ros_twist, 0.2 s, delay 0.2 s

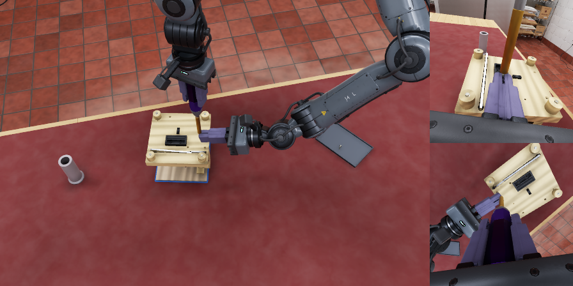R 363 57 333, 0 1 -100, 0 -100 -1, 29. L 358 69 170, 33 -92 -21, -94 -34 0, 1. Base. Camera 874 406 1078, -47 -28 -84, -46 89 -4

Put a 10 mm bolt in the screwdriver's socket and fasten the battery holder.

right_twist: {linear: {x: 0.000, y: 0.000, z: 0.000}, angular: {x: 0.00, y: 0.00, z: 0.00}}
right_gripper: {position: 0.019}
left_twist: {linear: {x: -0.001, y: 0.000, z: -0.005}, angular: {x: 0.00, y: 0.00, z: 0.00}}
left_gripper: {position: 0.018}
cmd_vel: {linear: {x: 0.000, y: 0.000}, angular: {z: 0.00}}
